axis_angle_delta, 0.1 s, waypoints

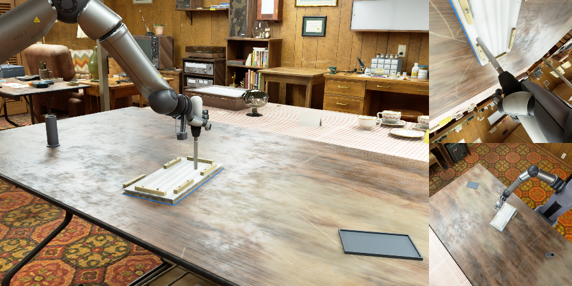R 593 -447 182, 83 -53 -19, 43 81 -39, 0, tips 31 55 86, 17 30 59, 5 28 61, -8 28 59. Base. Camera -295 -1114 438, 77 58 -27, 60 -80 1

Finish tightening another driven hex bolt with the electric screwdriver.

position: -4.1 -0.9 0.0; rotation: 0.46 0.49 -0.74 0.6; thumb: -0.3 0.7 -0.4; index: 0.0 0.7 -1.4; middle: 0.0 0.8 -1.7; ring: 0.1 0.7 -2.2
base: 0.0 0.0 0.0
